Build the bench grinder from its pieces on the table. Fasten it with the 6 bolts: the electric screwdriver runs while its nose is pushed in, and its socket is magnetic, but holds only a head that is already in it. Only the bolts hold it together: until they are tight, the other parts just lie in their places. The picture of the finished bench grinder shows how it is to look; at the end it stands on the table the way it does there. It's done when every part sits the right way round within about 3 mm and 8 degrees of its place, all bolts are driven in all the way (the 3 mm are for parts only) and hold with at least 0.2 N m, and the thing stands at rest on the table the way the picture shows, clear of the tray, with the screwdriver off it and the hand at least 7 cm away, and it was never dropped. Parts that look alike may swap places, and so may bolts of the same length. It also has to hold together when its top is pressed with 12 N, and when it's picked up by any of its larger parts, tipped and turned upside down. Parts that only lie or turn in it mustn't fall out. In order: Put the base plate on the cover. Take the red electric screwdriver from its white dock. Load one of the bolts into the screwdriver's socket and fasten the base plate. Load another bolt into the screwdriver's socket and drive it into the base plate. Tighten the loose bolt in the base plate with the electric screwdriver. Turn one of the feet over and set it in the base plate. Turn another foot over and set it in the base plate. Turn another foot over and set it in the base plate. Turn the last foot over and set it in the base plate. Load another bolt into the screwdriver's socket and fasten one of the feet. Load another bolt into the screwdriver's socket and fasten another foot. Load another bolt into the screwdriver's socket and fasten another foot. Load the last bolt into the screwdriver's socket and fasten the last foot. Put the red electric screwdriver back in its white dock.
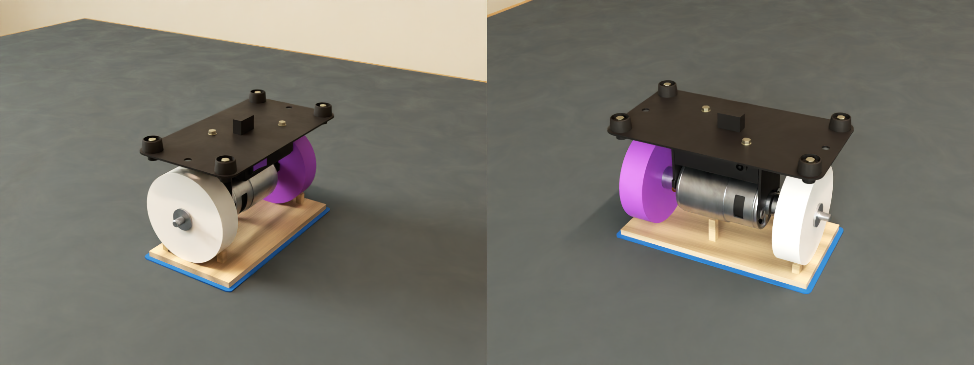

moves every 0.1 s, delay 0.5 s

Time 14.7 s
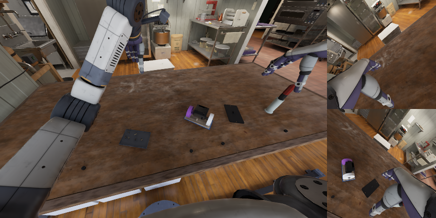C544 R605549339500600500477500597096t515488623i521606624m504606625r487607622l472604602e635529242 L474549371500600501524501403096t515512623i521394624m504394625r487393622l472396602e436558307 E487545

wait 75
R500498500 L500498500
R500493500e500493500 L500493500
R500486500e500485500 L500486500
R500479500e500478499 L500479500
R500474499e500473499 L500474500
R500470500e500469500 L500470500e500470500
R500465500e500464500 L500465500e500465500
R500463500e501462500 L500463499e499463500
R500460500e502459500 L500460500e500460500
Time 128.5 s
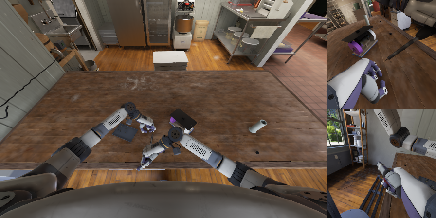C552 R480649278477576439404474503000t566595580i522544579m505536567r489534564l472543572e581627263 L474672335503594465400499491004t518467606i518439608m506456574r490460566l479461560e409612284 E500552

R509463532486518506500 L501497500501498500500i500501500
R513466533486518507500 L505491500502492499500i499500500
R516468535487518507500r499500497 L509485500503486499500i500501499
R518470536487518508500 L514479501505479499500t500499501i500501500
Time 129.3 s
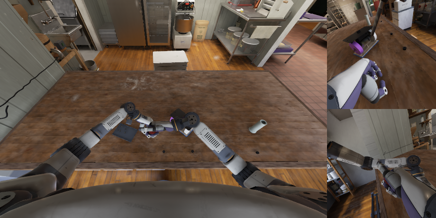C552 R482617299440544433421478557000t566595580i522544579m505536566r489534564l472543572e585626262 L474671334504594466401500487004t518467606i518440608m506456574r490460566l479461560e407612283 E500552

R531481531491518512500 L521476500506470501500i500500499
R535485530492518513500 L521478501506470501500
R537487529493517513500 L521479502506470502500
R540491527494517514500 L521481503506469503500
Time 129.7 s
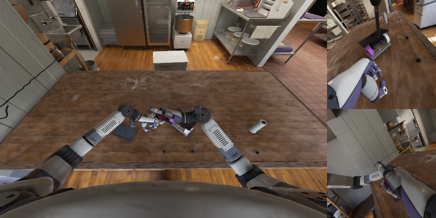C552 R490604315419523445441481579000t566595580i522544578m505536566r488534563l472543572e588626259 L481661336515596478412503453003t518466607i518440608m506456574r490460566l479461560e400614273 E500552

R540494525495517514500m500501497 L521483502506470504500
R536499520496515512500 L521485502505470505500
R529503515497512509500l500500499 L520487502505472505500
R518505509498507506500 L516491501503478504500
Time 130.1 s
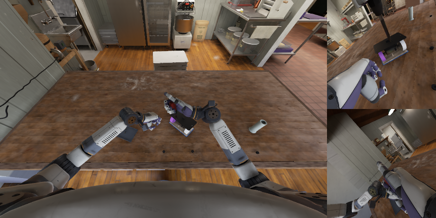C552 R502597328407502464465484592000t566595580i522544578m505536566r488534563l472543571e588627252 L489652337520598494437508423003t518466606i518440607m506456574r490460566l479461560e405620266 E500552

R509506505 L511494501502485503500e526504504
L505498500
R499502500 L501500500500498502500
L500500500
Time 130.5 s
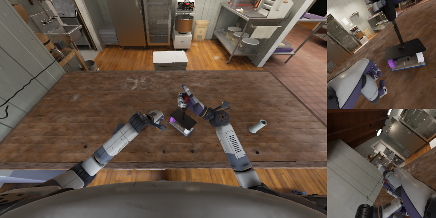C552 R516594338402484485487486598000t566595580i522544578m505536566r488534563l472543571e585630244 L497645338516598509471513405003t518466606i518440607m506456574r490460566l479461560e422628262 E500552

hold
L501500500500500500500
hold
hold
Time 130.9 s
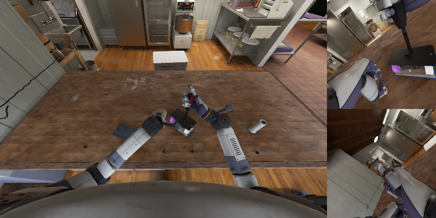C552 R520596340403480490492487599000t566595580i522544578m505536566r488534563l472543571e583630243 L501643339511598514488515402003t518466606i518440607m506456574r490460566l479461560e428630263 E500552

hold
hold
hold
hold
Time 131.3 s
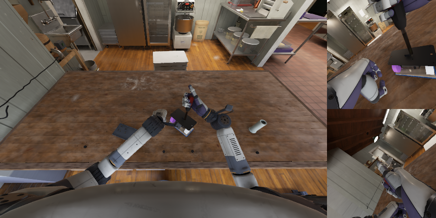C552 R520596340403480489492487599000t566595580i522544578m505536566r488534563l472543571e583630243 L501643339510599514488515402003t518466606i518440607m506456574r490460566l479461560e429630264 E500552

hold
hold
hold
hold
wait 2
